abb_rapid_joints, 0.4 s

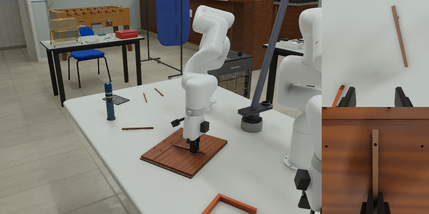R joints 86 28 -36 118 25 41 99, 381 69 49, 0 1 -100, -90 -43 -1, 6. L joints -21 8 -21 123 11 57 93, 410 613 138, -1 -16 -99, 62 78 -13, 56. Camera 1018 978 688, -44 -81 -39, -88 48 -3
T_ROB_R: MoveAbsJ [85.5,28.0,-35.7,118.1,24.7,40.7,98.7], vmax, fine, tool0;
T_ROB_R: g_MoveTo 5.7;
T_ROB_L: MoveAbsJ [-21.0,7.7,-21.5,122.8,11.1,56.7,92.7], vmax, fine, tool0;
T_ROB_L: g_MoveTo 56.0;

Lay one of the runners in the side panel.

T_ROB_R: g_MoveTo 0.1;
T_ROB_L: MoveAbsJ [-21.9,15.0,-24.0,123.5,9.2,43.5,103.5], vmax, fine, tool0;
